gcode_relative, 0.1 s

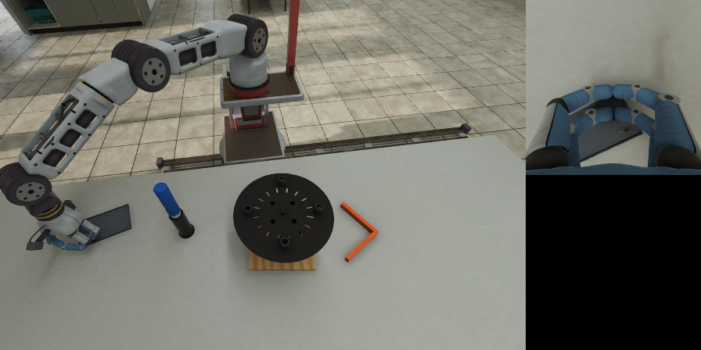R 894 -556 16, 13 -7 -99, -17 -99 5, 0, tips 18 -7 129, 18 7 129, -18 9 130, -18 -9 130. Base. Camera 1235 -47 672, -62 6 -78, 13 99 -3

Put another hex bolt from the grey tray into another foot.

G91 G1 X0.8 Y3.2 Z14.5
